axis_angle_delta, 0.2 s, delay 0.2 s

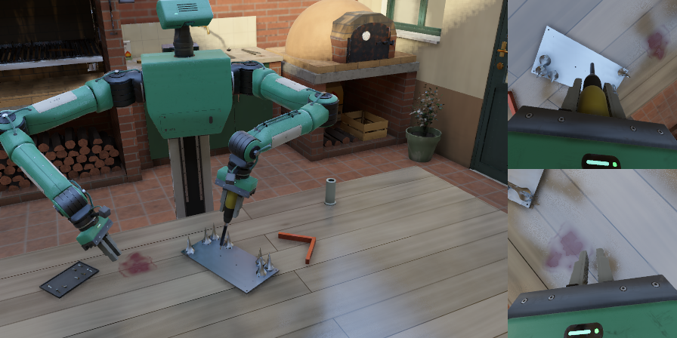R 586 -304 851, 13 47 -87, 92 -39 -7, 14. L 637 43 979, -5 -24 -97, -62 -75 22, 34. Base. Camera 1768 -149 1637, -88 21 -42, 24 97 -2

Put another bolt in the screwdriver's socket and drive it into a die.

right position: -0.2 -9.9 -2.5; rotation: -0.79 0.37 -0.48 20.3; gripper: 1.2
left position: 1.1 7.2 -2.2; rotation: 0.97 -0.25 0.00 13.4; gripper: 0.0
base: 0.0 0.0 0.0
